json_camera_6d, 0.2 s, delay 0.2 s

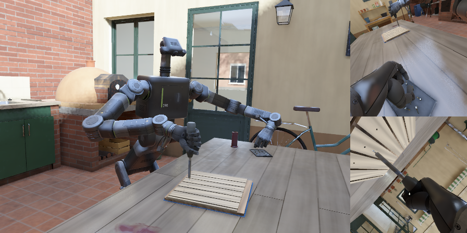R 75 120 978, 21 24 -95, 94 20 26, 0, tips 36 66 102, 20 36 71, 5 34 71, -9 30 68, -20 28 67. L 495 195 1609, -35 90 27, 51 -6 86, 7, tips 17 -31 107, 18 -63 108, 6 -43 74, -10 -40 66, -21 -39 60. Base. Camera 1198, 3 -99 -14
{"right": {"position": [0.075, 0.120, 0.978], "rotation": [-0.254, 0.949, 0.186, 0.943, 0.201, 0.264], "gripper": 0.000, "thumb": [0.036, 0.066, 0.102], "index": [0.020, 0.036, 0.071], "middle": [0.005, 0.034, 0.071], "ring": [-0.009, 0.030, 0.068], "little": [-0.020, 0.028, 0.067]}, "left": {"position": [0.495, 0.195, 1.609], "rotation": [-0.783, -0.438, 0.441, 0.513, -0.056, 0.856], "gripper": 0.007, "thumb": [0.017, -0.031, 0.107], "index": [0.018, -0.063, 0.108], "middle": [0.006, -0.043, 0.074], "ring": [-0.010, -0.040, 0.066], "little": [-0.021, -0.039, 0.060]}, "base": [0.000, 0.000, 0.000]}

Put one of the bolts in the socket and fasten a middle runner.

{"right": {"position": [0.069, 0.130, 0.978], "rotation": [-0.252, 0.949, 0.188, 0.944, 0.199, 0.262], "gripper": 0.000, "thumb": [0.034, 0.072, 0.098], "index": [0.022, 0.045, 0.056], "middle": [0.004, 0.043, 0.057], "ring": [-0.010, 0.042, 0.049], "little": [-0.022, 0.040, 0.046]}, "left": {"position": [0.510, 0.195, 1.637], "rotation": [-0.725, -0.348, 0.595, 0.640, -0.020, 0.768], "gripper": 0.007, "thumb": [0.017, -0.031, 0.107], "index": [0.018, -0.063, 0.107], "middle": [0.006, -0.044, 0.074], "ring": [-0.010, -0.040, 0.066], "little": [-0.021, -0.039, 0.060]}, "base": [0.000, 0.000, 0.000]}
